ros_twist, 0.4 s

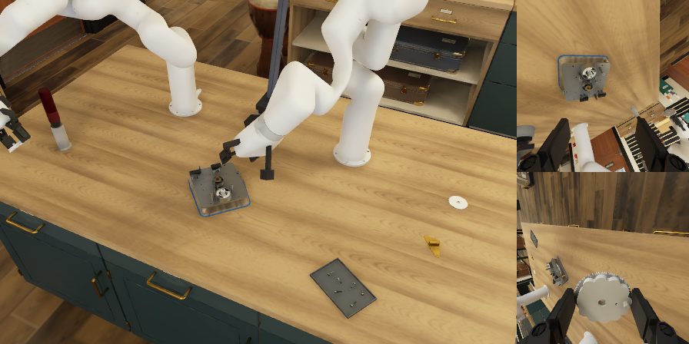R 632 -510 950, 1 62 -78, 7 -78 -62, 72. L 458 110 982, 0 -59 -81, 79 -50 36, 83. Camera 1240 533 1739, -67 -31 -68, -43 90 0

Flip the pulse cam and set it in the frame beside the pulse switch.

right_twist: {linear: {x: 0.049, y: 0.232, z: -0.004}, angular: {x: 0.44, y: -0.11, z: 0.12}}
right_gripper: {position: 0.057}
left_twist: {linear: {x: -0.009, y: -0.029, z: 0.009}, angular: {x: -0.38, y: 0.04, z: 0.05}}
left_gripper: {position: 0.083}
